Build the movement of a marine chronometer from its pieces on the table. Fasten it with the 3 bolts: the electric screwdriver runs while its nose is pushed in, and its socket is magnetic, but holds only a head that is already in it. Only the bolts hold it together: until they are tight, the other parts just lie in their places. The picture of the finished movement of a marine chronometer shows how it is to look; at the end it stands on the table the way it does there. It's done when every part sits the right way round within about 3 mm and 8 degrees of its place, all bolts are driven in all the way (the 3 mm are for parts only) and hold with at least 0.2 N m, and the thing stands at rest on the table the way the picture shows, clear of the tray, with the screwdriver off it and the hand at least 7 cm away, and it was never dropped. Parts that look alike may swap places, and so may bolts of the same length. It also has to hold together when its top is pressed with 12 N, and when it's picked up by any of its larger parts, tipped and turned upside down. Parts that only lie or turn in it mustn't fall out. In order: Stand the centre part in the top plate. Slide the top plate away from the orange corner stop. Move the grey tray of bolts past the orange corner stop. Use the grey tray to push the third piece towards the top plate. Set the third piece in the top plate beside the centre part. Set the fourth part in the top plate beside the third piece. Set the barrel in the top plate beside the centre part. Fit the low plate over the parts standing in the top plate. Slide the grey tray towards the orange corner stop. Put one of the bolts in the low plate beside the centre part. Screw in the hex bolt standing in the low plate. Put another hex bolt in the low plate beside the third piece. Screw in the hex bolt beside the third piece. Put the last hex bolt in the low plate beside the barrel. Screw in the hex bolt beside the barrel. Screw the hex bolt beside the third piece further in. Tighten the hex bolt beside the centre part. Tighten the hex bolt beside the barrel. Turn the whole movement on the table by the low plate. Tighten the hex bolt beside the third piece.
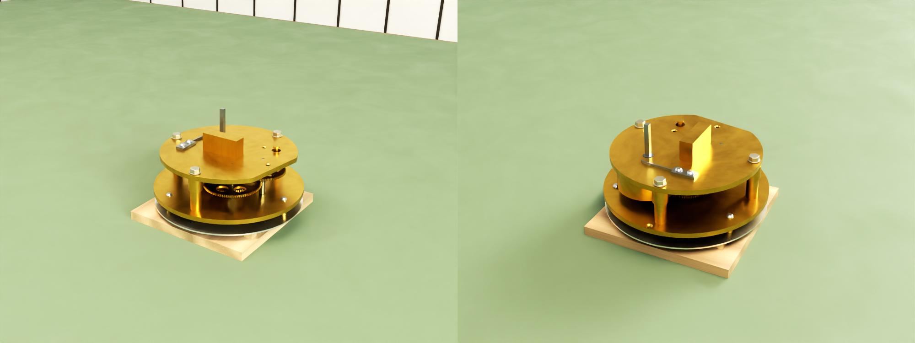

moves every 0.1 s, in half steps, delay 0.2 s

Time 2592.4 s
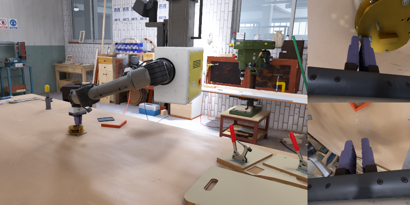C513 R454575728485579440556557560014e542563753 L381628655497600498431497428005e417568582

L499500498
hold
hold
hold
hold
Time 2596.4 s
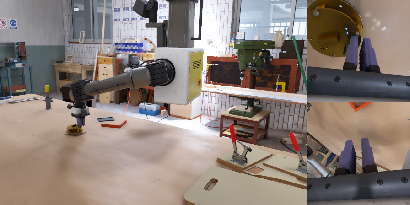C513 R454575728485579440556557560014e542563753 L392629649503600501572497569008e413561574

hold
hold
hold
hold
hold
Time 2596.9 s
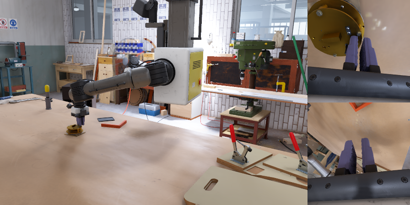C513 R454575728485579440556557560014e542563753 L391628649503600501572497570008e413561574

hold
hold
L500500500
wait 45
L497500502500488500500
L491498505500468500500
L491498508500444500500
L496498509500418500500e504500511
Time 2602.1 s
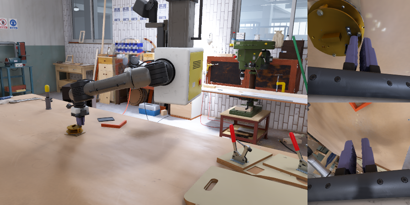C513 R454575728485579440556557560014e542563753 L391628650503600501567497574008e413561574

L503500512500404500500
L504502514500398500500
L501504513500398500500
L497500511500398500500
L496498512500398500500e504502514
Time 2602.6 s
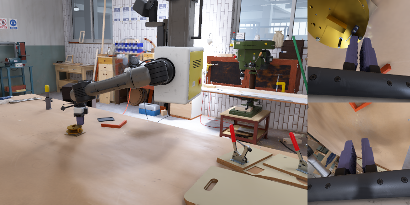C513 R454575728485579440556557560014e542563753 L390628655501600503494497600008e414562577

L493500511500398500500
L492500510500398500500
L490502506500398500500
L490500506500398500500
L488500503500398500500e503502512
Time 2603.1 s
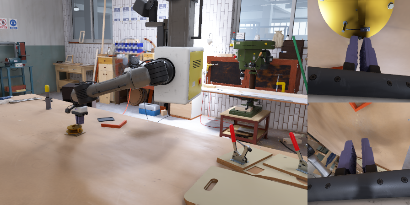C513 R454575728485579440556557560014e542563753 L385628658498600503416497555008e416564580

L488500500500408500500
L490500499500428500500
L495502499500456500500
L497502499500480500500
L500504500
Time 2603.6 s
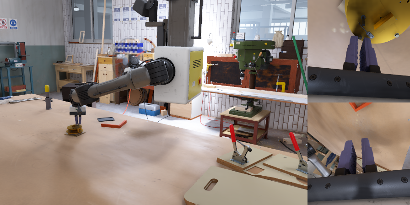C513 R454575728485579440556557560014e542562753 L381628657496600501402497479008e417566583

L500504500
hold
hold
L500502500500500500497
hold
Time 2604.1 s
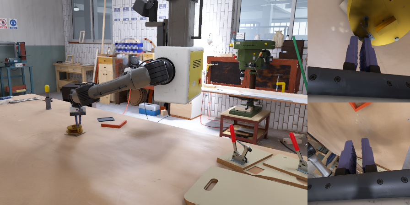C513 R454575728485579440556557560014e542562753 L381629657496600501403497474008e417566583

hold
hold
hold
hold
L500502500500512500500
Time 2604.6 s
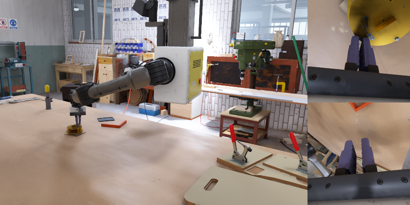C513 R454575728485579440556557560014e542562753 L381629657496600500403497474005e417566583

L503500501500532500507
L507500500500558500500
L511500498500582500500e494492494
L512500497500596500500
L511500496500600500500
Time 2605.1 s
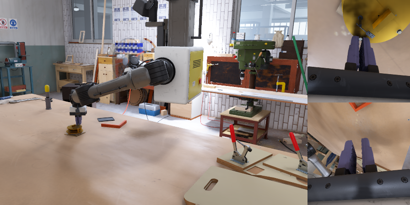C513 R454575728485579440556557560014e542562753 L382629658497600501400497505005e417566583

L510502494500602500500
L509500492500602500500e494490490
L505500490500604500500
L504500488500602500500
L502500487500602500500
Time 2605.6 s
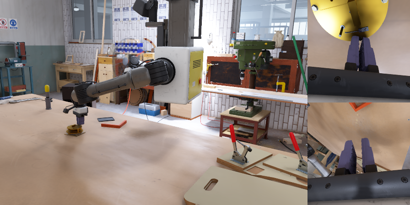C513 R454575728485579440556557560014e542563753 L388629657499600503444497583005e415564580

L499500487500602500500e493488488
L497500488500604500500
L492500486501604502500
L489500490501592502500
L491500493500572500500
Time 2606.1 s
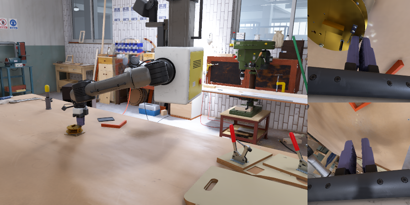C513 R454575728485579440556557560014e542563753 L391629652503600502534497594005e414562577

L495500496500544500507
L495500499501520502500
hold
hold
hold
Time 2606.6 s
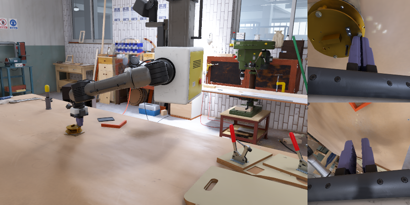C513 R454575728485579440556557560014e542563753 L390629650503600502572497569001e413562575

L497500499
L497498499
L497494499
hold
L497494499
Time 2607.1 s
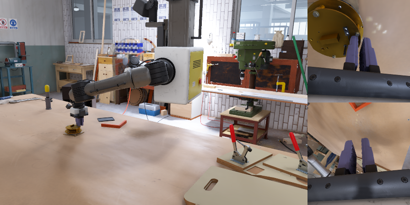C513 R454575728485579440556557560014e542563753 L390629650503600502572497569008e413562575

hold
hold
hold
hold
hold
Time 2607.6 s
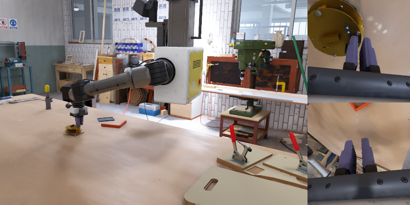C513 R454575728485579440556557560014e542563753 L389628650503600502572497569008e413561575

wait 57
L497500502499486498500
L489500504497464499500e502496515
L491500508497436499500
L499500510500414500500
L503500512500402500500
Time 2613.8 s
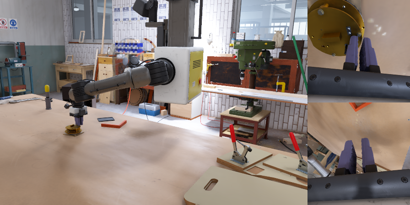C513 R454575728485579440556557560014e542563753 L388628650503600501563497577008e413561576

L503500512500400500500e504504511
L499500514500398500500
L495500515500398500500
L494500513500398500500
L493500511500398500500e504502514
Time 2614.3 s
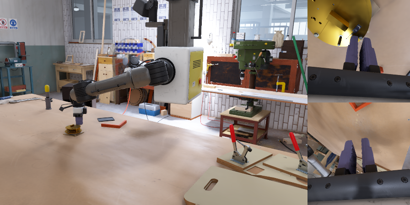C513 R454575728485579440556557560014e542563753 L387628655501600503482497598008e415562579

L491500508500398500500
L490498506500398500500
L489500504500398500500
L489502502500400500500
L488500500500414500500e501500506
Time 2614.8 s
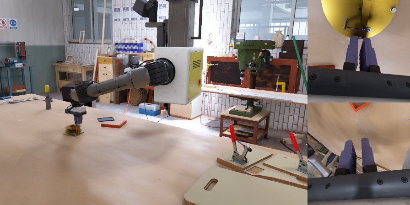C513 R454575728485579440556557560014e542563753 L383628658498600503415497552008e416564583

L490500499500434500500
L493500500500460500500
L500504500500484500500
hold
L500504500
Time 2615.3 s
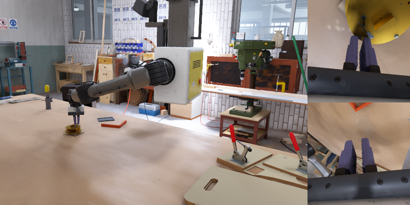C513 R454575728485579440556557560014e542563753 L378628657497600501403497477008e417565584

hold
L500502500500500500497
hold
hold
hold
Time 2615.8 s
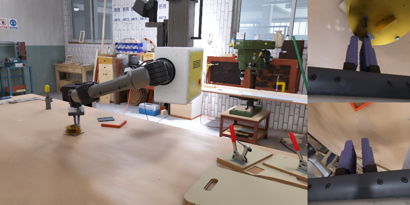C513 R454575728485579440556557560014e542563753 L379629657496600501403497476008e417565584

hold
L502502499500516500500
L504500500500536500507
L509500499500562500500
L512500497500584500500
